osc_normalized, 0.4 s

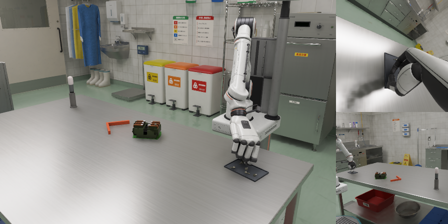R 542 273 11, 12 -8 -99, 59 81 1, 0, tips 24 54 155, 26 77 157, 9 62 91, -14 59 82, -30 58 74. Base. Camera 1534 720 598, -72 -62 -33, -65 76 -1

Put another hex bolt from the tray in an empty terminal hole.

[-0.002, -0.006, 0.067, 0.011, 0.034, 0.394, 1.00, -0.001, -0.006, 0.000, 0.000, 0.006, -0.001, 0.000, -0.006, 0.041, 0.001, -0.014, 0.038, 0.008, -0.011, 0.032, 0.000, 0.000, 0.000]
